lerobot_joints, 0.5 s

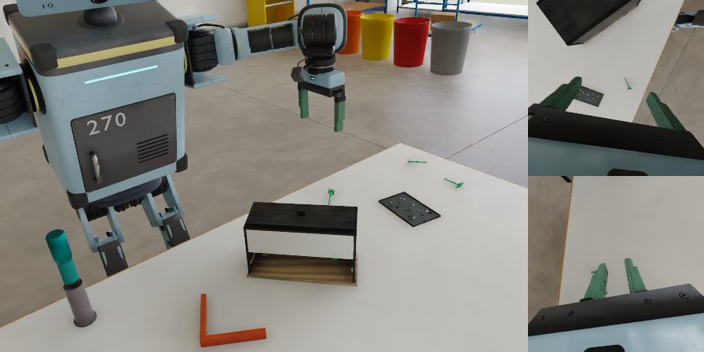R joints 85 74 -92 71 -65 82 -120, 376 -523 81, -25 40 -88, 93 36 -10, 30. L joints 113 73 -82 118 -83 100 -45, 399 367 312, 0 0 -100, -100 0 0, 110. Torso joints 468. Base. Camera 1148 -317 716, -73 49 -48, 59 80 -7
{"right_j1.pos": 84.9, "right_j2.pos": 73.6, "right_j3.pos": -92.4, "right_j4.pos": 71.1, "right_j5.pos": -64.9, "right_j6.pos": 81.6, "right_j7.pos": -119.8, "right_grip.pos": 27, "left_j1.pos": 112.9, "left_j2.pos": 72.8, "left_j3.pos": -81.9, "left_j4.pos": 117.6, "left_j5.pos": -82.9, "left_j6.pos": 100.2, "left_j7.pos": -44.6, "left_grip.pos": 100, "t1.pos": 468.3, "forward.pos": 0.0, "left.pos": 0.0, "turn_left.pos": 0.0}

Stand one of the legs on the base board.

{"right_j1.pos": 78.6, "right_j2.pos": 68.5, "right_j3.pos": -91.2, "right_j4.pos": 48.3, "right_j5.pos": -60.3, "right_j6.pos": 88.6, "right_j7.pos": -149.4, "right_grip.pos": 27, "left_j1.pos": 112.9, "left_j2.pos": 72.8, "left_j3.pos": -81.9, "left_j4.pos": 117.6, "left_j5.pos": -82.9, "left_j6.pos": 100.3, "left_j7.pos": -44.7, "left_grip.pos": 100, "t1.pos": 468.3, "forward.pos": -0.1, "left.pos": 0.1, "turn_left.pos": 0.0}
